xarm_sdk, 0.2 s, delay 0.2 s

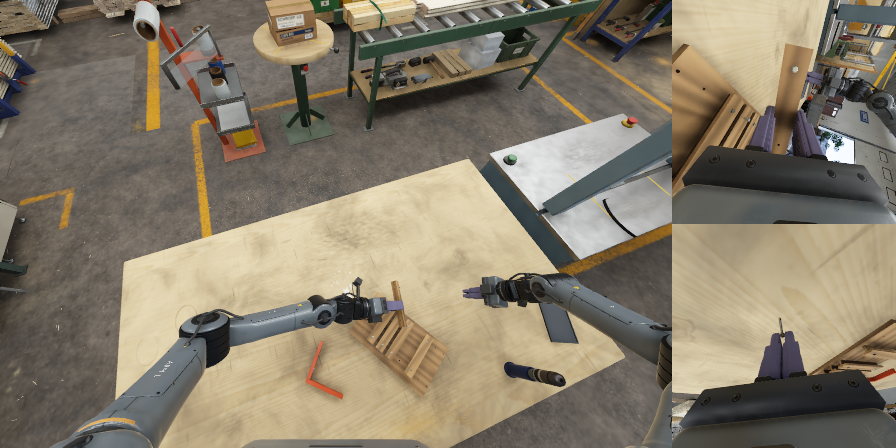R 355 -497 55, 7 43 -90, -98 18 1, 6. L 306 -208 110, 9 -91 -41, 3 -41 91, 28. Base. Head 0 64. Camera 222 0 928, 44 0 -90, 0 -100 0
right.set_servo_cartesian([355.1, -497.1, 54.7, 179.3, 26.1, -100.5])
right.set_gripper_position(55)
left.set_servo_cartesian([306.1, -208.5, 110.2, 114.3, -0.4, 5.4])
left.set_gripper_position(249)
base.move(0.0, 0.0, 0.0)
head.move(0.1, 64.1)

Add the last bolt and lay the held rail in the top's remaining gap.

right.set_servo_cartesian([330.8, -418.6, 89.4, 178.5, 31.2, -96.4])
right.set_gripper_position(0)
left.set_servo_cartesian([305.8, -208.2, 109.9, 114.3, -0.4, 5.4])
left.set_gripper_position(0)
base.move(-0.1, 0.1, 0.0)
head.move(0.2, 64.1)
